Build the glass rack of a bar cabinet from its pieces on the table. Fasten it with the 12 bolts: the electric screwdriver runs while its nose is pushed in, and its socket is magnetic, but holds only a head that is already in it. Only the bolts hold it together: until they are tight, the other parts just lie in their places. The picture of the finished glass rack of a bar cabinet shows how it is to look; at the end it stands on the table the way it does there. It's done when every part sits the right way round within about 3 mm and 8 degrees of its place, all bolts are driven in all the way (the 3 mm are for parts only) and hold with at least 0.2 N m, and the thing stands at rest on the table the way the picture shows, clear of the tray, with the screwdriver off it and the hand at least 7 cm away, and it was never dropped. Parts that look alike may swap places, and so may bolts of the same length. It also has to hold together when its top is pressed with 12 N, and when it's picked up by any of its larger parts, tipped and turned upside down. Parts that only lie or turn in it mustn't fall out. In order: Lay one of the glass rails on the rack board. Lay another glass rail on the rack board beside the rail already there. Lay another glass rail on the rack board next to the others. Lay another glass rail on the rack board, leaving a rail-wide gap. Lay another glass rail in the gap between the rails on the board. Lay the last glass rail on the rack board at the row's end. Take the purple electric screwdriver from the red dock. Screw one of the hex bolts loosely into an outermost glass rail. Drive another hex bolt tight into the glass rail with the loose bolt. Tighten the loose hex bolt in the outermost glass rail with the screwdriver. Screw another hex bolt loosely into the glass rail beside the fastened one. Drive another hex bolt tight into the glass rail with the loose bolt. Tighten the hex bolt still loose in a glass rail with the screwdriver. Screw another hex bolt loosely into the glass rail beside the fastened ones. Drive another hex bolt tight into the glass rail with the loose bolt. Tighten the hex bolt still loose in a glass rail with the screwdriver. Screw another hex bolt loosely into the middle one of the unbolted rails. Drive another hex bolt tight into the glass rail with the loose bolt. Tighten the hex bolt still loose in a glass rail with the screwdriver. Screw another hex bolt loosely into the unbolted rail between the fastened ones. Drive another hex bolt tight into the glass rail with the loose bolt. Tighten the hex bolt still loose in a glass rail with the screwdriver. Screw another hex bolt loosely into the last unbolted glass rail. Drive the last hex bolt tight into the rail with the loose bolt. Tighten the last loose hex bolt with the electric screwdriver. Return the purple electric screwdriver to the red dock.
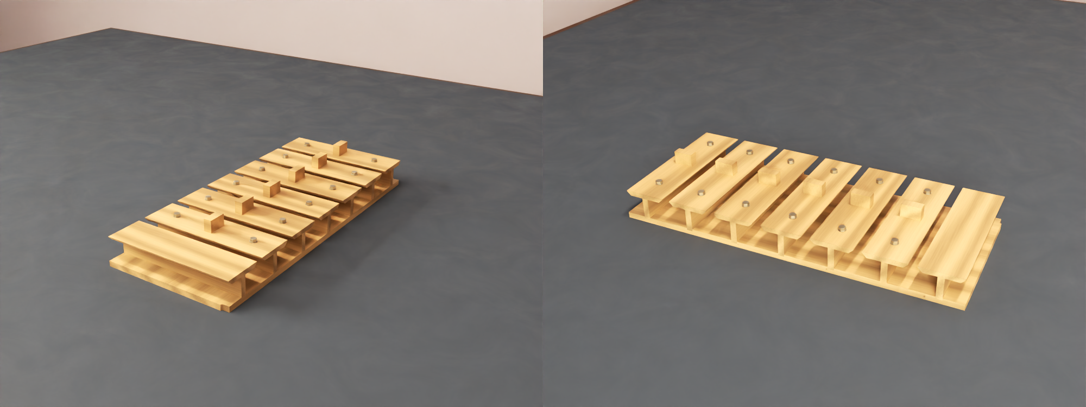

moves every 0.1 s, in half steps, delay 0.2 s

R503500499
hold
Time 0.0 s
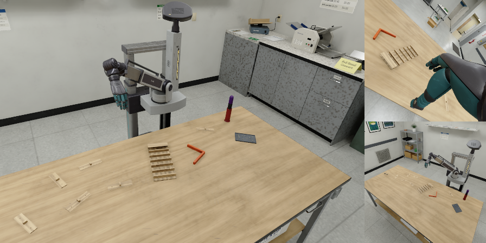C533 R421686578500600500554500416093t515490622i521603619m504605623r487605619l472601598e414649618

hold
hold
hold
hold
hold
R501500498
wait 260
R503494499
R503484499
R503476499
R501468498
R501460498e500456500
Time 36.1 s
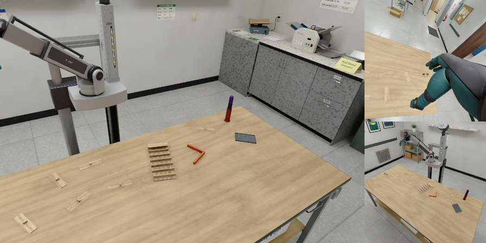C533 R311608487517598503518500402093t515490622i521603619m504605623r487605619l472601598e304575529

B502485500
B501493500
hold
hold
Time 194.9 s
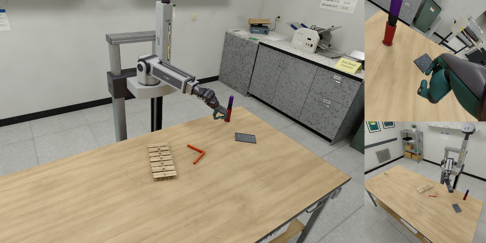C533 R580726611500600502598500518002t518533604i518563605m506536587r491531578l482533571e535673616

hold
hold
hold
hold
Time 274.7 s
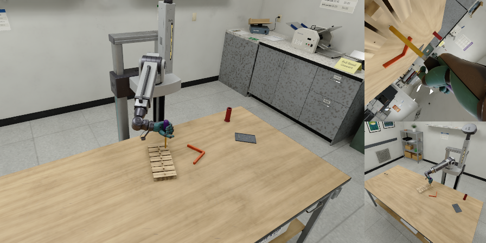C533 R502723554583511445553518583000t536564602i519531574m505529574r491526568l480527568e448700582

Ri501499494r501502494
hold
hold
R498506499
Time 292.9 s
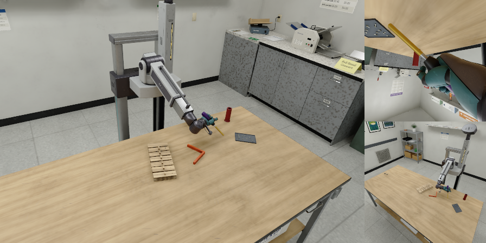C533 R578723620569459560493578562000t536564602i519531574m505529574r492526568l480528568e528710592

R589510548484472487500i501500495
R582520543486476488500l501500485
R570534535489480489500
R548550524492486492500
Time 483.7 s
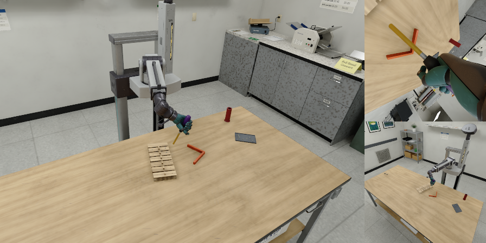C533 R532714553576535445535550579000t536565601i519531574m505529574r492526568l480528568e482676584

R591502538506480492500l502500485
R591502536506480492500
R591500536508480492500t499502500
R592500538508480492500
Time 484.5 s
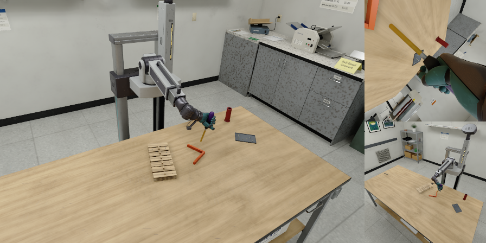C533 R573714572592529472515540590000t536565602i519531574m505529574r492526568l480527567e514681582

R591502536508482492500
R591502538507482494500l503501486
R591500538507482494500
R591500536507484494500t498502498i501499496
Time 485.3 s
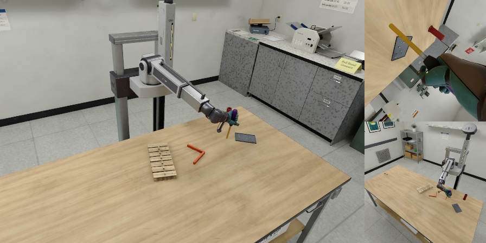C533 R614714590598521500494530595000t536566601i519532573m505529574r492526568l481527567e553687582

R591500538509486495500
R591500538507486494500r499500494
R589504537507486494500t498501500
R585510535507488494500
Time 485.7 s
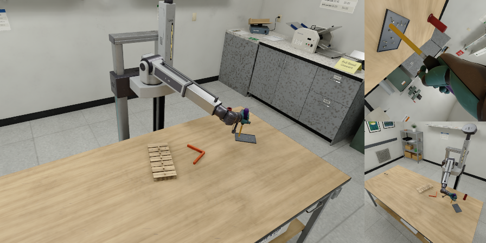C533 R635714599598516512484525596000t536566601i519532574m505529574r492526568l480527567e574691583

R569528526506492496500r500501494
R549546518503494497500
R523552507
R508542501
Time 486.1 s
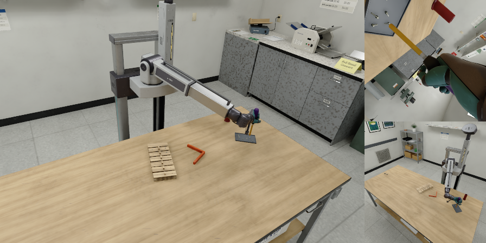C533 R652719607597512520478521595000t536565601i519532574m505529574r491526568l480527567e590699585

R500524500
hold
Rl502501487
hold
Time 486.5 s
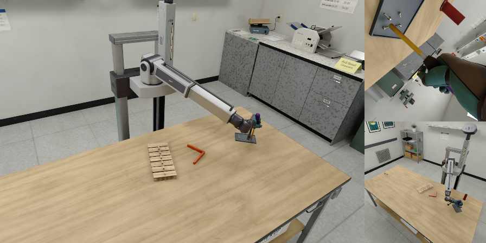C533 R654727608597511521477521595000t536565601i519532574m505529574r492526568l480527567e592705585

hold
R499498497t498502500i501498496
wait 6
Rt498503498i500499495
hold
hold
hold
hold
Ri501499495
hold
hold
hold
Rr500501495
hold
hold
hold
hold
hold
Ri502500496
hold
hold
hold
Rr500500494
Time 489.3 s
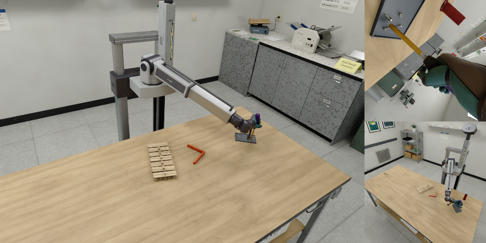C533 R654727608597511521477521595000t536565602i519531573m505529574r492526568l480528568e592705585

hold
Ri501499495
hold
hold
hold
hold
hold
Rt498502499
Ri500498495
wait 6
R499500497r499500494
R499504493
R498506495
R496506498
R492504503
R489500506i501499496
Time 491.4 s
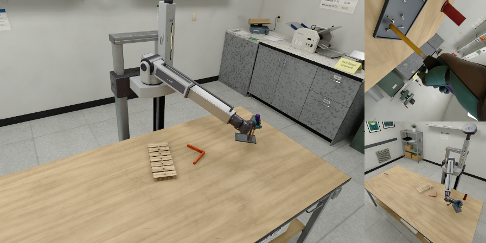C533 R654728607597511521477521595000t536565602i519531573m505529574r491526568l480528568e592706585

R490496504t499501499r500500494
R493494501
R496488500
R498480499
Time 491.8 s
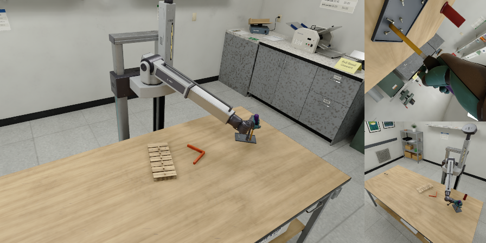C533 R652728608597511521477522595000t536565602i519531573m505529574r491526568l480528568e590706586

R499482497
R499490497
hold
Rt498502500
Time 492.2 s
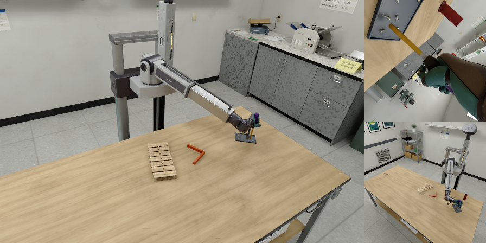C533 R652726608597511521477521595000t536565601i519531573m505529574r491526568l480528568e590704586

hold
hold
hold
Rr501500494
Ri502500496
Rt498503498
hold
hold
Ri501499495r500500495
hold
Rr499500495
hold
hold
hold
Ri500499495
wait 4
Rr500501494
Rt498502499i501498496
hold
hold
hold
Ri501499495
hold
hold
hold
Rt499501500
hold
hold
hold
Rt498502499
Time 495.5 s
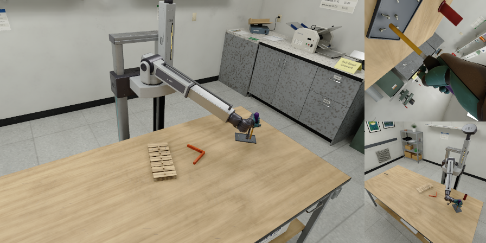C533 R652725608597511521477521595000t536565601i520532574m505529574r491526568l480527568e590704586

hold
hold
hold
hold
Rr500500494
hold
hold
Rt498503498
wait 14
Rr499500495
Rl501500486
Rt498502499
Ri502500496
Rl502501486
hold
Rr500500494
Ri501499495l502501486
hold
hold
Rl503501486
Rr500500495
hold
Rl502501486
Ri500499495
hold
hold
hold
hold
R498498504497498503500
R499498513488496508500t499502499
R497504523476494512500
R494514534464492518500
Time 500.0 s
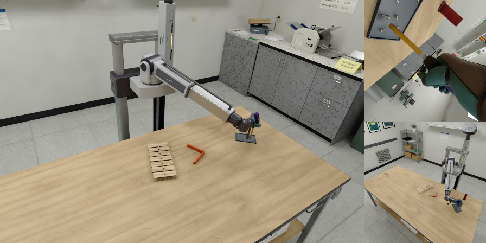C533 R652726609597513522476523594000t536565601i519532573m505529574r492526568l480528568e591702587

R495522543457488519500i501498496
R496528546455486520500
R496530546453486519500r501500494
R496526546454486518500
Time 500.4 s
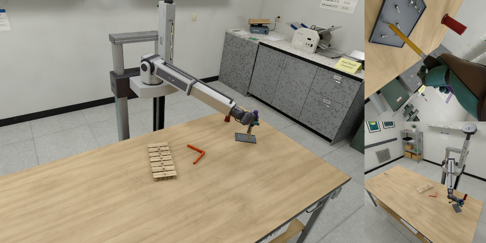C533 R651730618593530523465545582000t536565601i519531574m505529574r492526568l480528568e594694599

R496526546453486515500
R493528547453484515500l501500486
R493528549453482513500
R495530548453482513500r500500495
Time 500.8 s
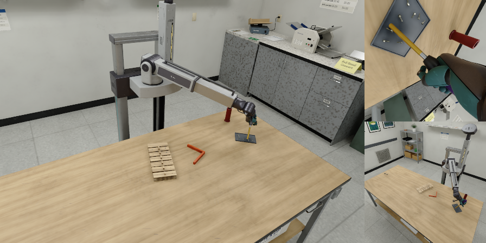C533 R650738628586547519451566557000t536565601i519531574m505529574r492526568l480528568e599689618

R497536544456482512500i501499495l502501486
R497544538462484508500r499501495
R496548526474490506500
R496540514488496504500l502501486
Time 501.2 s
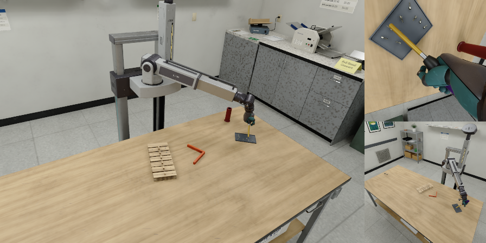C533 R649746638580559512440576525000t536565601i519531574m505529574r492526568l480527567e603691637

R498526504t498501500
R498512499499500502500t498500500r500500494
hold
hold
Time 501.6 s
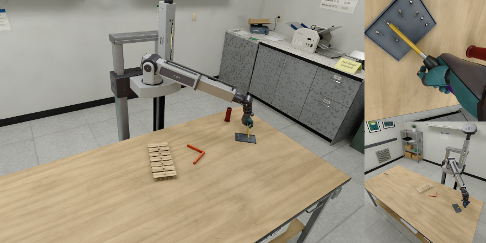C533 R649755641578561510438577515000t536565602i519531573m505529574r492526568l480528568e603696641

hold
hold
hold
hold
R499498497i501500496
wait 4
Rt498501500
Rl503501486
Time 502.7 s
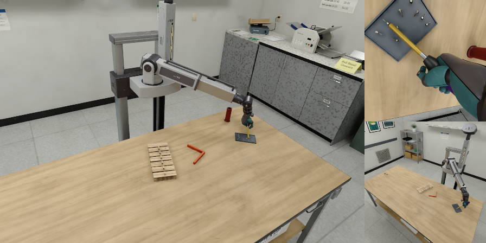C533 R649755641578562509438577515000t535565602i519532574m505529574r492526568l480528568e603696641

Rt497502500
hold
Rl502501486
Rt497502499i501499495
hold
hold
Rt497502499
hold
hold
hold
hold
Rt497503499
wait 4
Rt497503498i502498495r500499494l502500486
hold
hold
hold
Rt499501499r500500495
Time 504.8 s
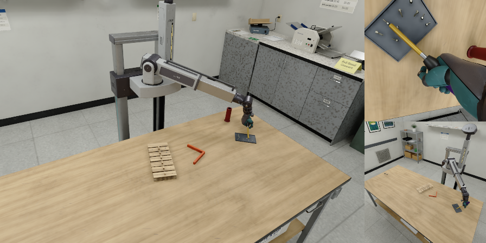C533 R649755641578562509438577515000t535565602i519531574m505529574r492526568l480527567e603696641

hold
Rt499500500
Rt499500500
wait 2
Ri501499495l502501487
R499498497501500498500
R500500496r500501495
R500500496499502497500i501500495
R500500496500502496500
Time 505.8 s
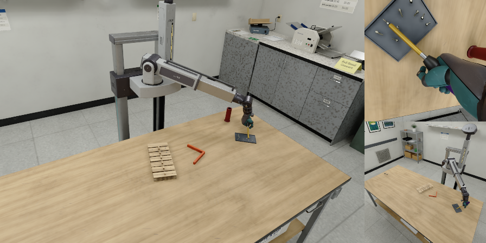C533 R649755640579561510439577516000t536564602i519531574m505529574r492526568l480527567e603696641

R500500496500502496500
R500500496499502497500
R500502496499502497500
R498502495
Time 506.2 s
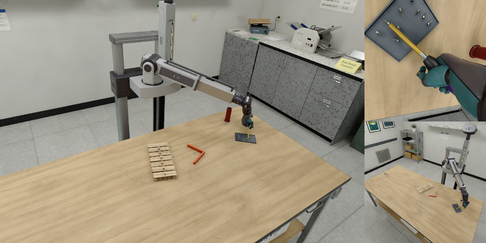C533 R649755640581558508441579516000t536564602i519531573m505529574r492526568l480527568e601697641

R498504495501500498500l503501486
R498506495
R499504493
R499500493
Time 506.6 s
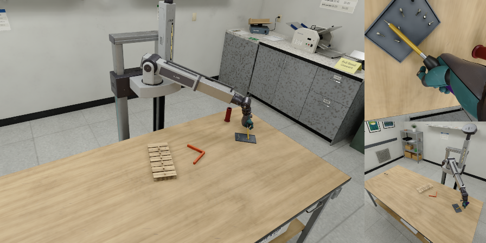C533 R649756639582556508443581516000t536564602i519531573m505529574r492526568l480528568e600699640

R499498493
R498498490t498502500i500500495l502501486
R498498490
hold
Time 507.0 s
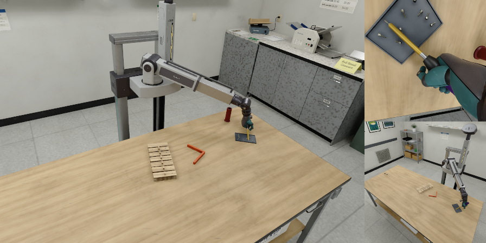C533 R649757638582557508443581516000t536564602i519531573m505529574r492526568l481528568e600699639

Rt497502499
Rl502501487
hold
Ri501499495
Rt498502499
hold
Rr499500494
Rt497503499i502499496
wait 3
Rr500500494
Rt497503498l501501487
hold
hold
Ri502498495l502501486
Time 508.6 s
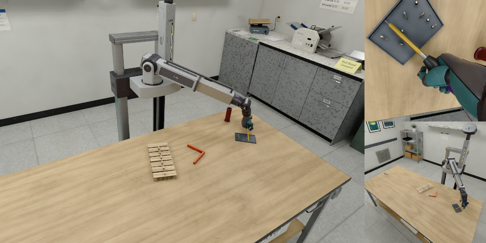C533 R649757637582557507443581516000t534565602i519531574m505529574r492526568l480528568e600699639

hold
hold
Rr501500494
hold
hold
hold
hold
hold
Rl502501485
Rr500500495
hold
hold
Rr499500494
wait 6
R499498497t498503498
R500498496
hold
R500498496t498502499i501499494r500500495
R502498496t499501500
R502498496t499500500
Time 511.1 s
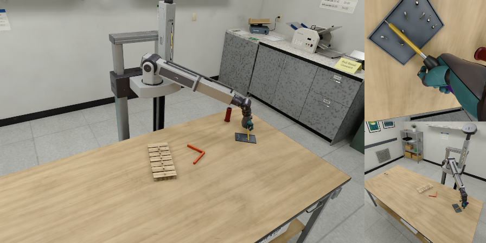C533 R649757637582557508443581516000t535566601i519531574m505529574r491526568l480528568e601699638

R500498496
Rl503500485
Ri501499495
hold
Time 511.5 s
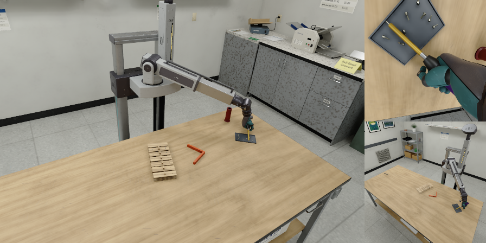C533 R649756636582557507443581516000t536564602i519531573m505529574r491526568l480528568e601699638

Rt498502500r501500495
hold
hold
Rt497502499
Rt497503499r500500495
Rl502501485
hold
Rt497503498r499500495
hold
Rl502501486
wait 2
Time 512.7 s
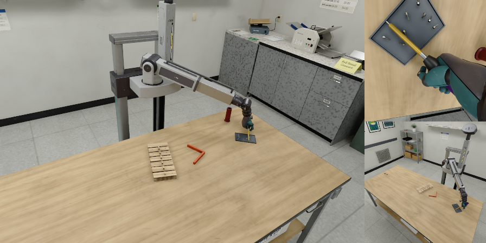C533 R649756636582557507443581516000t534565601i519531573m505529574r491526568l480527567e601699638

hold
hold
Rr500500495
hold
Rt497503498
hold
hold
hold
Rt497503499i502499495
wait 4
R498496499
R499492502l502501487
R498482504r501500495
R499464502t498502500
R491448496502502501500t499500500
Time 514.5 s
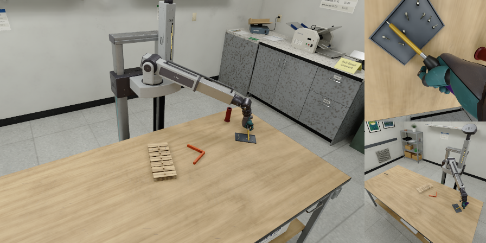C533 R649756637582557508443581516000t534565602i519531574m505529574r492526568l480527567e601697638

R472436484506506500500r500500495
R450438469510508502500t499501499
R430456456514512502500
R419474449517514501500
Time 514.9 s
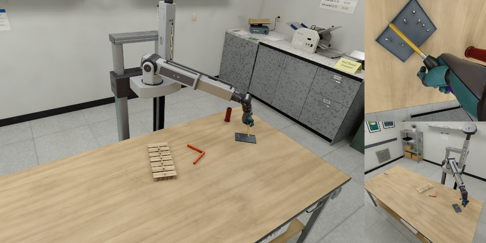C533 R645744635582556507444580520000t535564602i519531574m505529574r492526568l480527568e595686635

R416480448517514501500
R413484449517514501500
R413486449515516500500r499500495
R413486449515516500500
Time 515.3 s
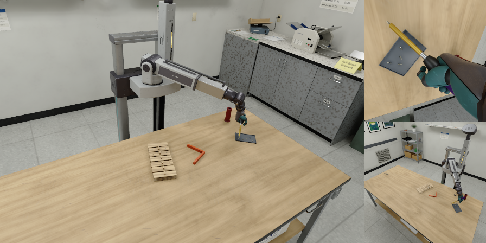C533 R627738624583556505446576536000t536564602i519531574m505529574r492526568l480527568e576683623

R415484450518518499500i501499495
R416484448518518499500
R416486448516518498500
R417486450517518496500
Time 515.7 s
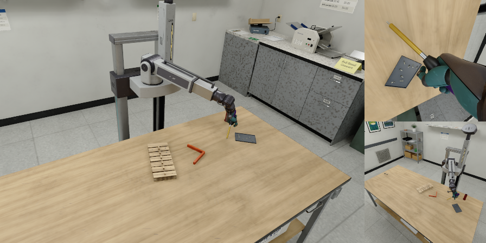C533 R608735613584554501454571552000t536564602i519531574m505529574r491526568l480527568e557682612

R417484450517520496500
R415484450515520495500l503501487
R415486450515520495500
R415486450516520494500i500499495
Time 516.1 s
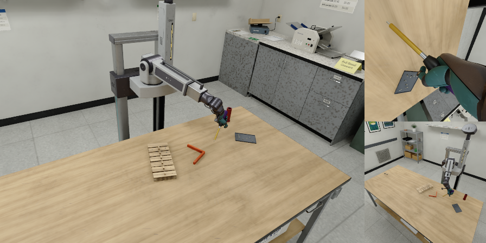C533 R590731601586551495465565567000t536564602i519531574m505529574r491526568l480527568e537681603

R415486450516522494500r500500495l502501487
R415486450514522493500
R415486450514522493500
R415486450515524491500
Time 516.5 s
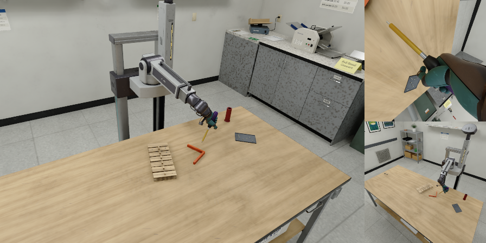C533 R571728590587547487480558579000t536564602i519531573m505529574r491526568l480528568e517681595

R415486450513524490500
R416486452513524490500
R416486452512524488500t498502499
R417488450512524488500t497502499
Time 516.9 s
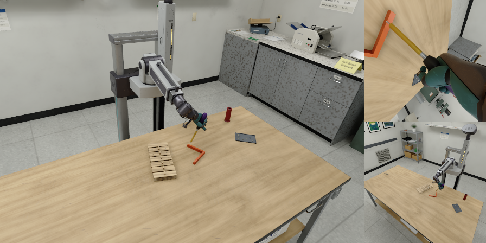C533 R552725579588542477499550587000t536564602i519531573m505529574r492526568l480528568e497682590

R417488450509522489500t497503499
R417486448509522489500i501500496
R417486448508524486500
R417488448506524485500
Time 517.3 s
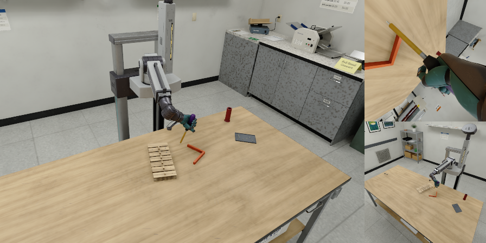C533 R533722568587535464519542589000t535565602i519531573m505529574r492526568l480528568e478684585

R417488448506522485500
R419488449506522485500i502499496
R419490449504522484500r501501495
R419488451504520484500
